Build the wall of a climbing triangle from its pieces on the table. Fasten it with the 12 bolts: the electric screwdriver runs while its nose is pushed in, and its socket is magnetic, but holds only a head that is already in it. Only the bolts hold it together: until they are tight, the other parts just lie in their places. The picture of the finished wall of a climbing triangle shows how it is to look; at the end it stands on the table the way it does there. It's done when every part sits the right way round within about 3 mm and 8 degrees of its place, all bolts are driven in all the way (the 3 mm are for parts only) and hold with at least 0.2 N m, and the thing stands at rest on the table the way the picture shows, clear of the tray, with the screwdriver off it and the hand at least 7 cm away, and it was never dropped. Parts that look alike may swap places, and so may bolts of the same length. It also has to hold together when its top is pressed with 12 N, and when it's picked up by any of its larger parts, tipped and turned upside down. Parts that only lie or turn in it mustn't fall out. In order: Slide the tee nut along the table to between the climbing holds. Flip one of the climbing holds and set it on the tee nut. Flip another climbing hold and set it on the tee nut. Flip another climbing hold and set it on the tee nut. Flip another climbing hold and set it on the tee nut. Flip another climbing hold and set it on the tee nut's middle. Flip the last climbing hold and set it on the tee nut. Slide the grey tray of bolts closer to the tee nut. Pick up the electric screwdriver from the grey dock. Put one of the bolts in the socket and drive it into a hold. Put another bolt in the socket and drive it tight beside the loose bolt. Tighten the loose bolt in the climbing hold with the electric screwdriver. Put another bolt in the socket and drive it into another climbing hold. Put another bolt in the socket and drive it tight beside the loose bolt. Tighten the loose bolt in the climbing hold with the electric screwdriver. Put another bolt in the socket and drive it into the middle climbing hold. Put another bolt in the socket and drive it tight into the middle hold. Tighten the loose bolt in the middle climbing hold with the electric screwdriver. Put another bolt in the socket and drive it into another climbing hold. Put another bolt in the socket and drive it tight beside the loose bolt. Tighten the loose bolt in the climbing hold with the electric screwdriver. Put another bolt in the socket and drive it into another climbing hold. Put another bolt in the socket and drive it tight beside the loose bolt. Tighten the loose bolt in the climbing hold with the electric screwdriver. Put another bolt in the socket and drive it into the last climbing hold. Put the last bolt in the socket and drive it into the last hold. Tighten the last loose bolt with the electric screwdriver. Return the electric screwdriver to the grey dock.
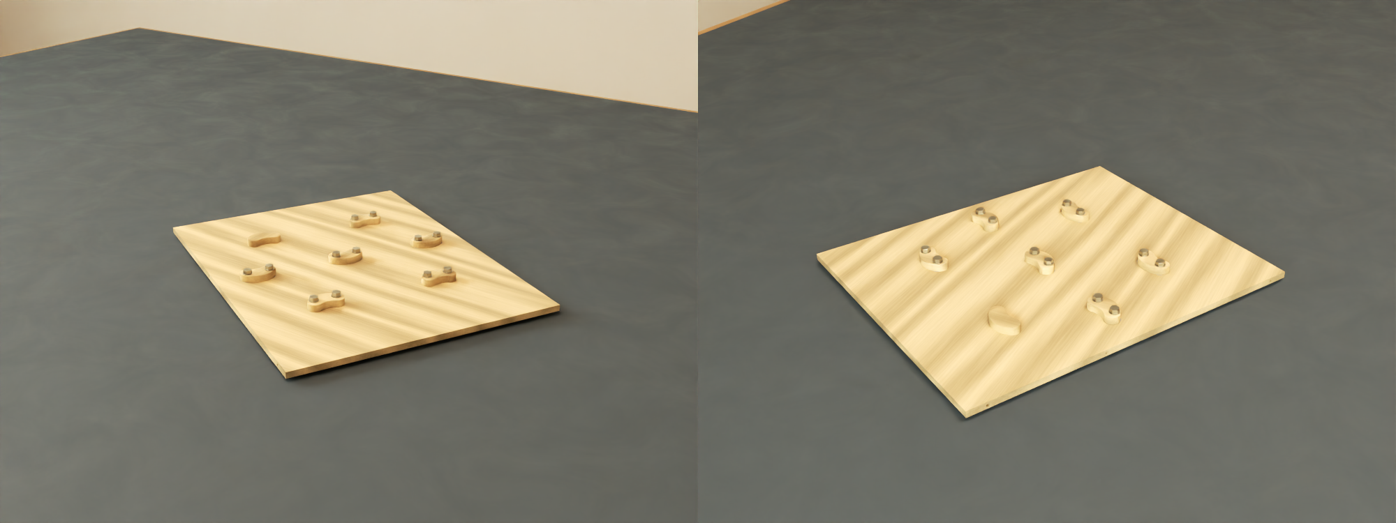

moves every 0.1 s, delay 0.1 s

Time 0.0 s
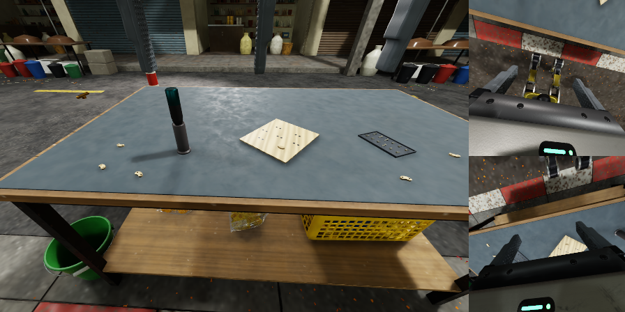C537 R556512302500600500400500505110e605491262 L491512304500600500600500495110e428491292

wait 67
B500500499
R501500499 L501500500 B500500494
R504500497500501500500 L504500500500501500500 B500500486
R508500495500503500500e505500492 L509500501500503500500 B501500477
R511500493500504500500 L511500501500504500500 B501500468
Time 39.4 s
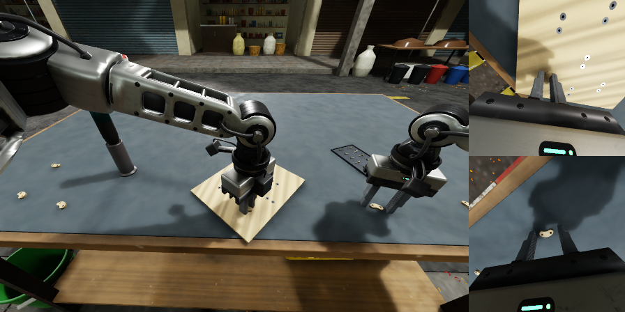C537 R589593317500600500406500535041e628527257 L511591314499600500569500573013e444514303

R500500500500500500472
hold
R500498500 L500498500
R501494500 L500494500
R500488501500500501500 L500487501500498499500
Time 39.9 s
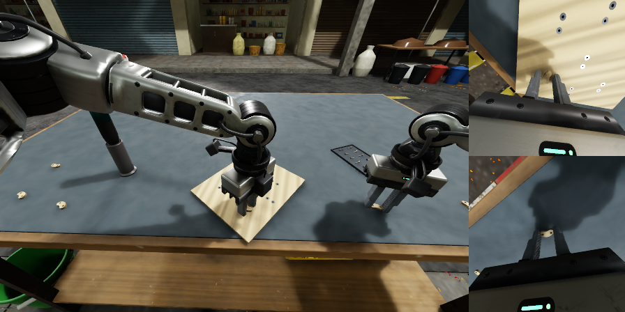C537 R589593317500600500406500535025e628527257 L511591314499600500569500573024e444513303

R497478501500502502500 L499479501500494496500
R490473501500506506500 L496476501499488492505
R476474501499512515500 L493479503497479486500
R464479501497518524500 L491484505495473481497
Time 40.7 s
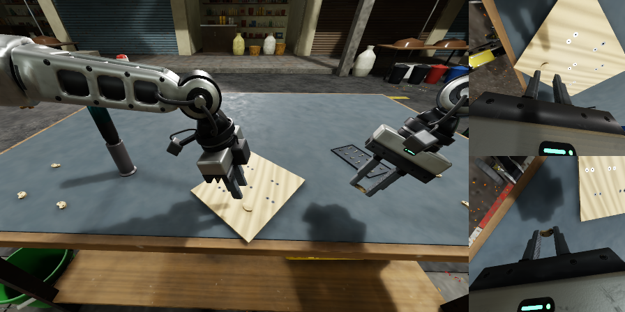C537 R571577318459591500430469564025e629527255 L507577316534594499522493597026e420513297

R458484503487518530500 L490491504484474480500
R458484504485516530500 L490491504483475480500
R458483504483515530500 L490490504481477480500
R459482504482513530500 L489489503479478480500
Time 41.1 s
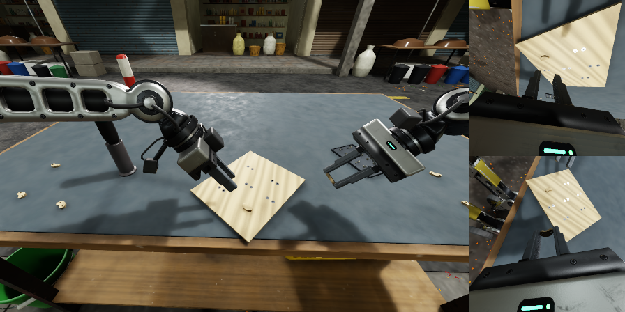C537 R553570319425566501466461585025e629530255 L502573317561579498484515598026e403521289

R460483504481511530500 L489489504477480480500
R459483504480509530500e494513515 L489489504476482480500
R458483503480506529500 L489490504475484481500
R457485503483504525500 L489489504474485481500
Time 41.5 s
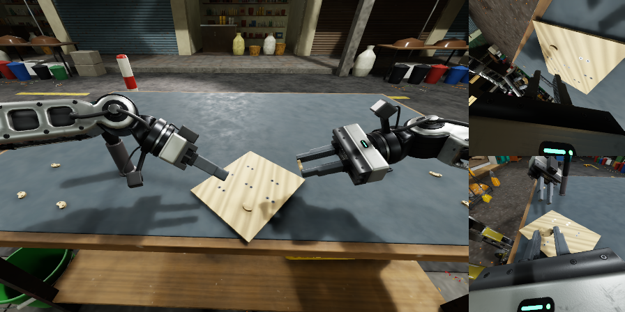C537 R535563320404528501495480598025e628535260 L498568319582557498466553578026e392531281

R460491502487502518500 L490489504472487480500
R463495502492501511500 L491488503471490480500
R466498501 L493487503471492481500
R470500501e487503518 L497487504471494481500
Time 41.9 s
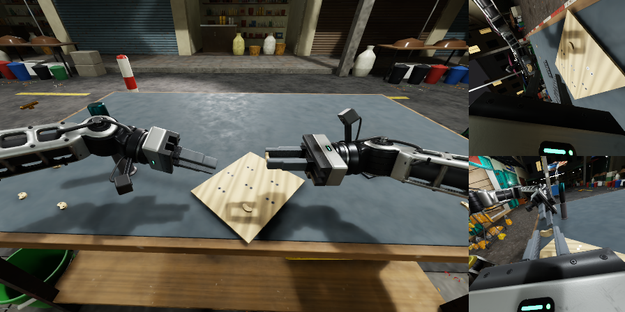C537 R518559321400501502502500600025e622544269 L493564320596529497475587543026e387540274

R479500501 L505488503472496481500
R488500501500500500500 L515490502477498485500
R495500500 L525494501487499492500e511507515
L527498499
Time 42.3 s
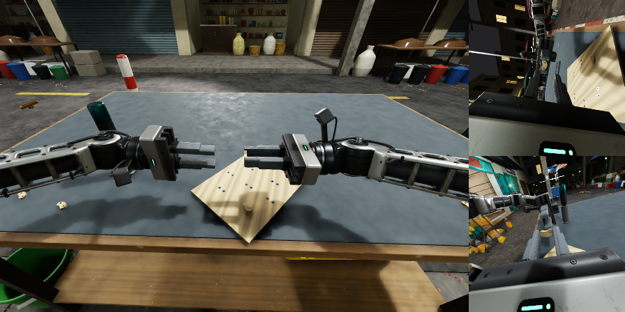C537 R509558322400500502502500600025e618545275 L495559322600502498498600504026e388547274

L521499499
L512499500
L505500500
hold
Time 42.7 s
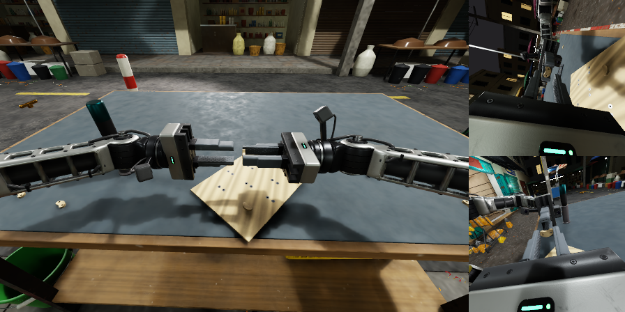C537 R508557322400500502502500600025e618544275 L504557322600500498500600500026e392547280

hold
hold
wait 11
L503500500
L506501500
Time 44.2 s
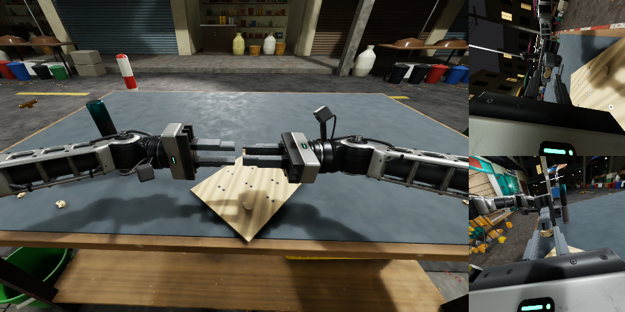C537 R508557322400500502502500600025e618544275 L504557322600500498500600500026e392547280

L509501500
L510501500
L509500499
L507500500
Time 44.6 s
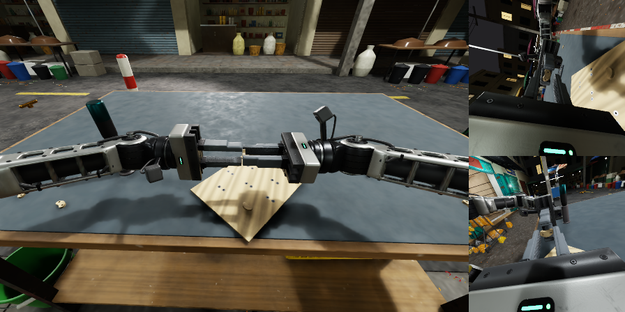C537 R508557322400500502502500600025e618544275 L508557322600500498500600500026e394548282

L504500500
hold
hold
L500500500500500500474
hold
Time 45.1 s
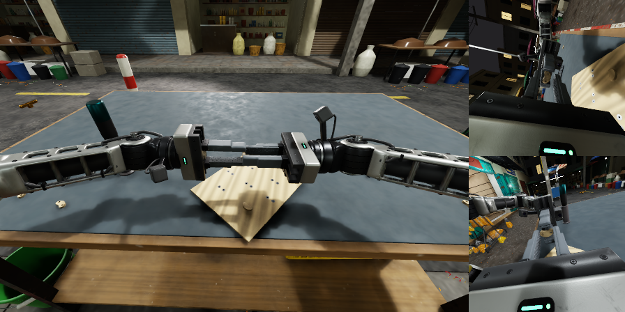C537 R508557322400500502502500600025e618544275 L510557322600500498500600500026e395548283

hold
hold
hold
hold
R500500500501500500500
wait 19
R500500500500500500515
hold
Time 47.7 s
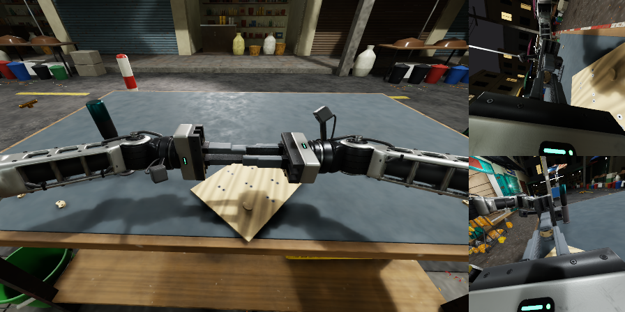C537 R508557322400500502502500600025e618544275 L510557322600500498500600501014e395548283

hold
hold
R502500500 L498500500
R506500500 L495500499
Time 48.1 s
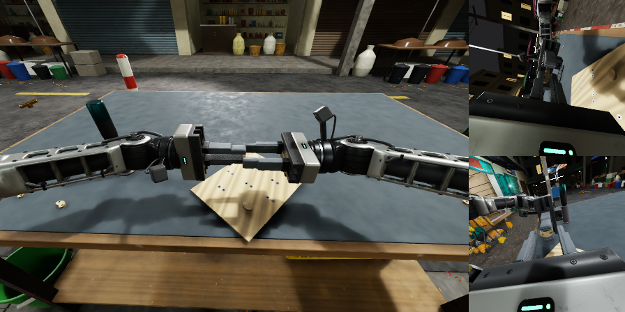C537 R508557322400500502502500600040e618544275 L510557322600500498500600500013e395548283

R513500500e506494493 L491501500499500502500
R523501499500500498505 L487505502495500509500
R533502499500500495500 L486510503491499518500
R542506498499500489497 L490513504488498526500
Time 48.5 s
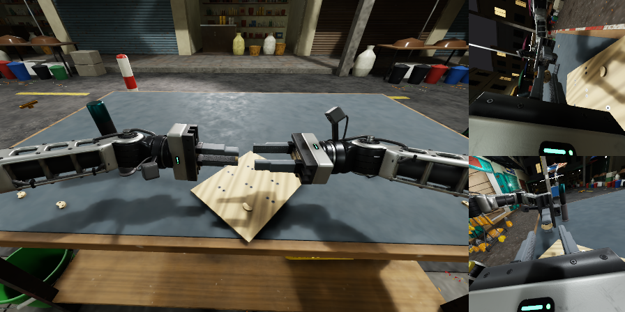C537 R516558321400502502502500600045e620543272 L505559322600509498491599495013e393545281

R549508498498500484500 L494515505486496530500
R553509498498500482500 L496516505486494532500
R553510498498500481500 L495516505486492532500
R553509499498500481500e508484479 L494514506487490532500
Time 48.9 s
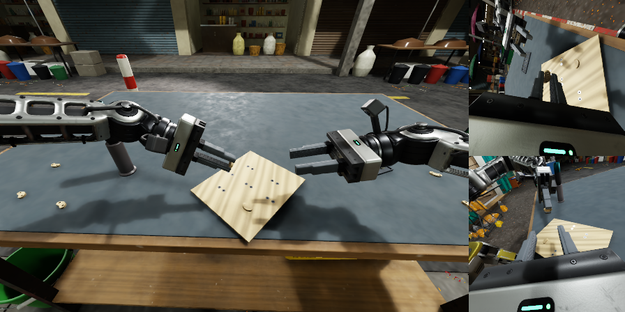C537 R537561321403525502503502600042e627535261 L503566324587550498452584474013e397523284

R554509500497500481500 L493514507488489533500
R554509499497500480500 L493514506490488533500e547454506
R553509499498501480500 L493514505492486532500e545469506
R554507499498501480500 L492515505493484531500e545478508
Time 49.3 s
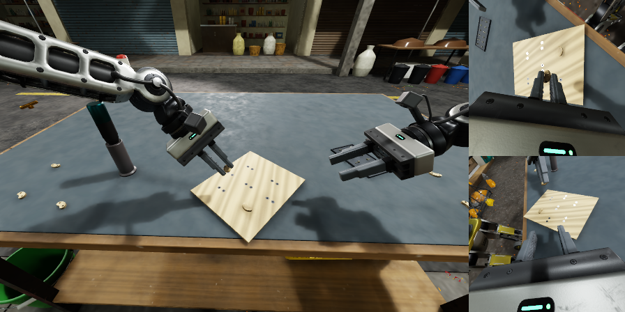C537 R560566320414551502505504600042e630531253 L499572326555584499426547452013e414499287

R555508499498500480500 L492515505495484531500e547486510
R554509498498500480500 L493517506497484531500e548495512
R553509498498501481500 L494520505498485527500e543505514
R554509498498501481500 L496523503499490518500e526513514
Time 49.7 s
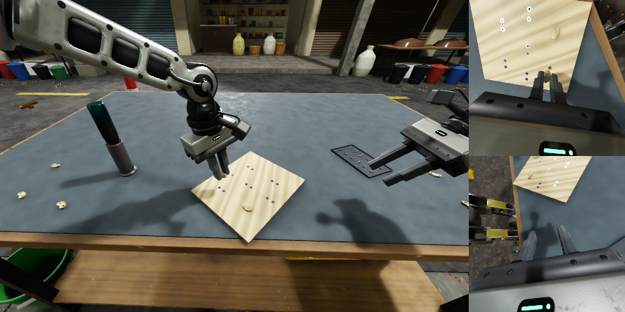C537 R583569320432573501508505600042e632529248 L496580329512599500427509432013e434493291

R554509498499501480500 L497523501500495508500e511515512
R553508499499501480500 L499517500e501512508
R554508499498501480500 L500509499500500500500
R554508500498501480500
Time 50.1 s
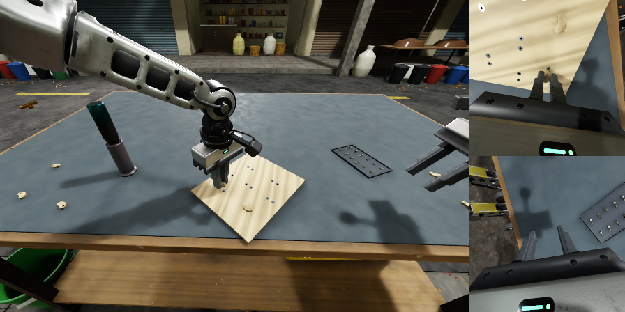C537 R606573319455589501511504599042e632528246 L495588329500600500431500427013e441498296

R555507500499501480500
R555506499499500480500
R553508499499500481500
R550512500499501482500
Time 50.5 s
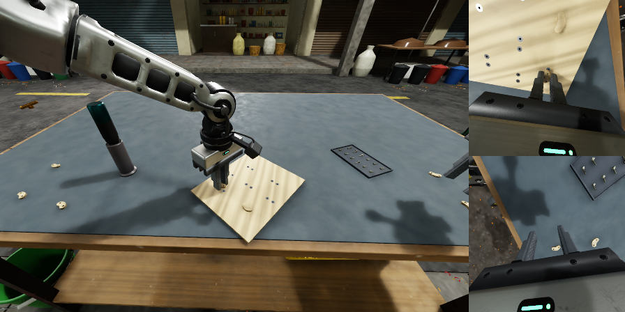C537 R630576319481598500514503599042e632527247 L495588329500600500431500427013e441499296

R542518500500501485500
R526524501500500490500
R513525501
R504519501500500498500e500500501
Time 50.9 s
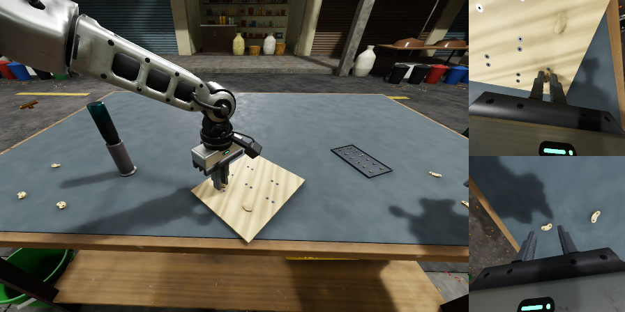C537 R645584319499600500516501599042e632528248 L495588329500600500431500427013e441499296

R501512500 Le499502501
hold
L500501500
hold
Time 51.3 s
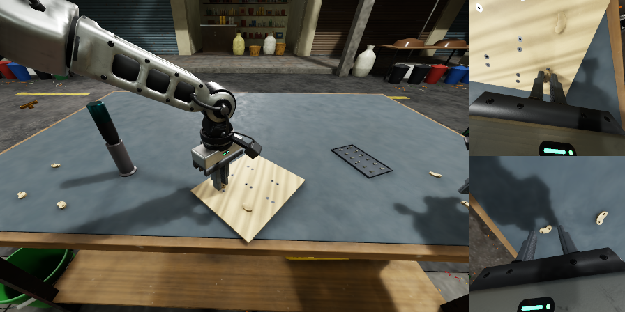C537 R645588319500600499516501599042e632529248 L495588329500600500431500427013e440499296

hold
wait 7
L500501500
L500503500e498504502
L500505500
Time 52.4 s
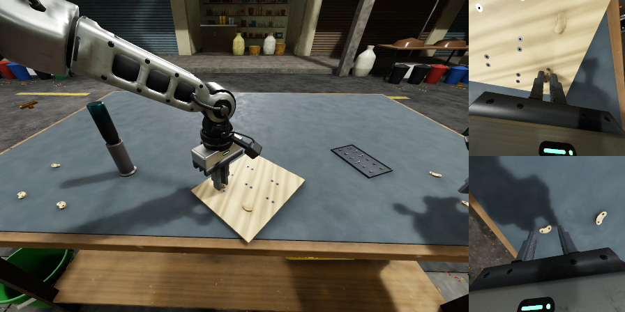C537 R645588319500600500516500599042e632529248 L495588329500600500431500427013e440499296

L499505500e496508504
L499505500
L499505500
L500504500
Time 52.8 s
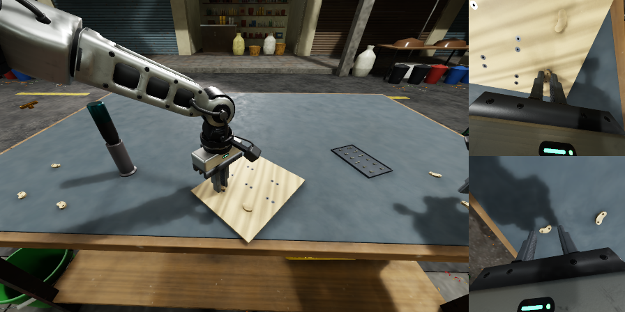C537 R645588319500600500516500599042e632529248 L495591329500600500431500427013e439502298

L501504500
L500505500
L500500500
hold
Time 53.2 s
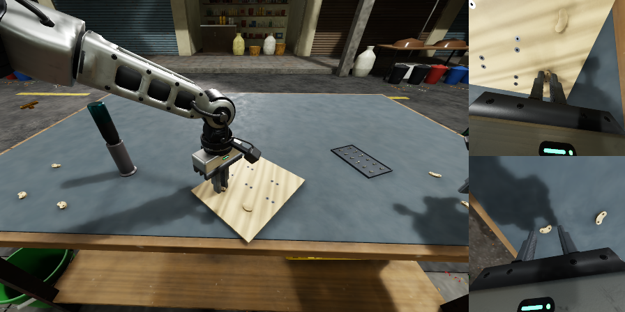C537 R645588319500600500516500599042e632529248 L495591329500600500431500427013e439502298

hold
hold
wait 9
L500500500500500500514
L500500500500500500511
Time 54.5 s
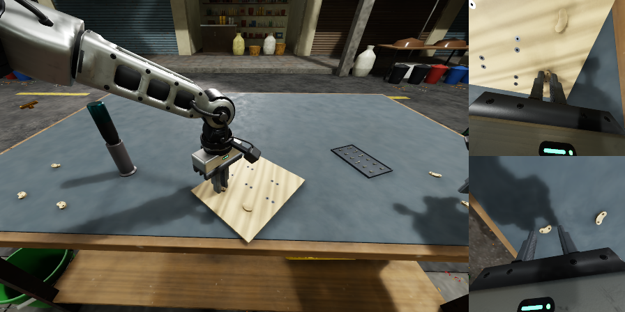C537 R645588319500600500516500599042e632529248 L495591329500600500431500427013e439502298

hold
hold
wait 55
R500501500500498500500
R500505499500490500500
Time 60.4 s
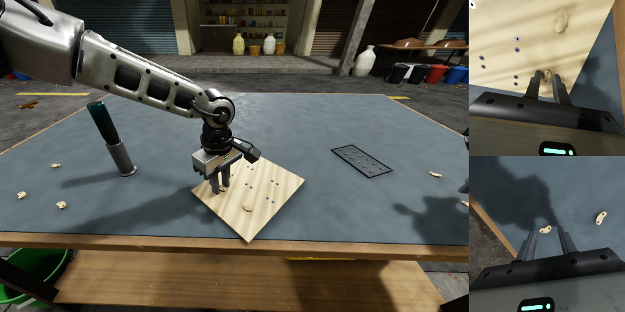C537 R645588319500600500516500599042e632529248 L495591329500600500431500427024e439502298

R501508497500482500500
R501506497500486500500
hold
R500500501
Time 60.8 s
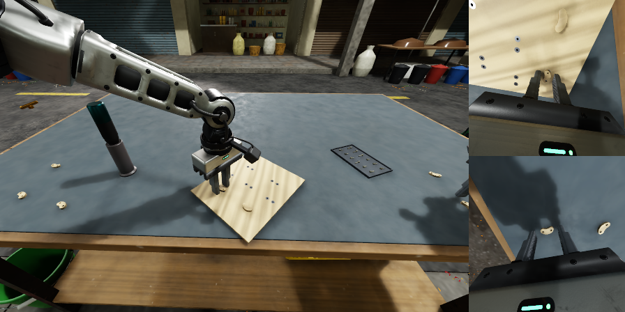C537 R646591318500600500497500600042e632530247 L495591329500600500431500427024e439502298

hold
hold
R500501500
R500503500
R500505500
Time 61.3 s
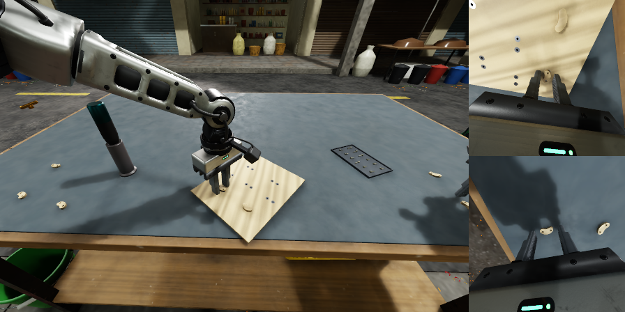C537 R646591318500600500498500600042e632530247 L495591329500600500431500427024e439502298

R500505500
R500505500
R500505500
R500504500
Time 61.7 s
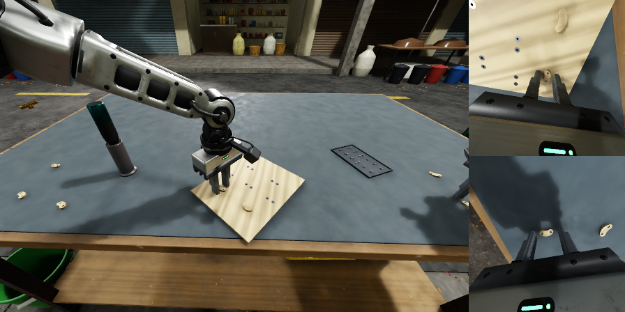C537 R646593318500600500498500600042e632531248 L495591329500600500431500427024e439502298

R500505500
R500506500
R500501500
hold
hold
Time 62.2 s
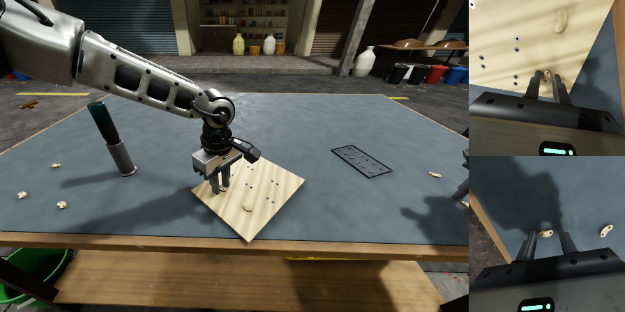C537 R641589316500600500499500600042e627526246 L490587329500600500430500428024e434498298

hold
hold
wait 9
R500501500500500500460
R500501500500500500460
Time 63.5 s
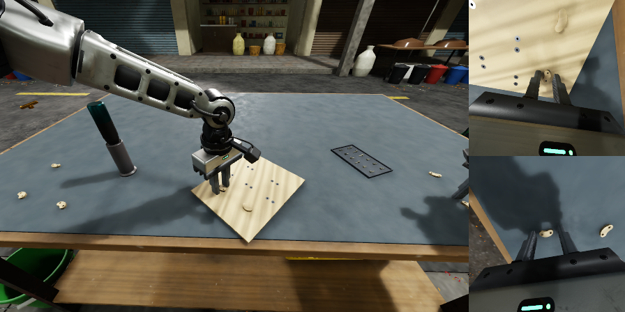C537 R646593318500600500498500600037e632531248 L495591329500600500431500427024e439502298

R500501500500500500474
hold
R500500500 L500499500
R500496500 L500496500
R500490500 L500491500
R498480501500500501500 L500483499500502497500
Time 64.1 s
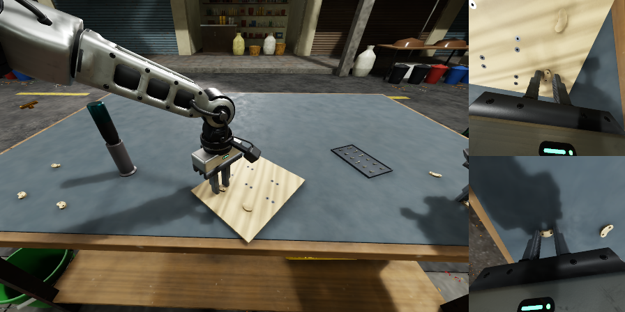C537 R646593318500600500498500600025e632531247 L495590329500600500431500427024e439502298

R494474501500500502500 L500477499500504493505
R479474502500500507500 L498476498501508484500
R464479502500500513500 L497478497501513475497
R452485502500500517500 L497481496503515470500
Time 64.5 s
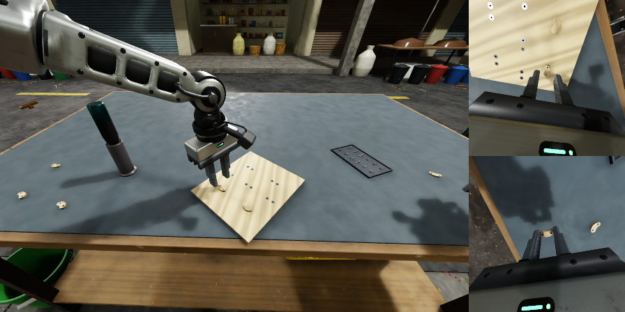C537 R642583318495600500498500600025e632529247 L495582329512599500427509432029e430500295

R447491501500501519500 L497484495504515469500
R447494500500501520500 L498485494506515469500
R447492500501501521500 L498485495508514469500
R447491501501501521500e500500498 L497485495509512470500
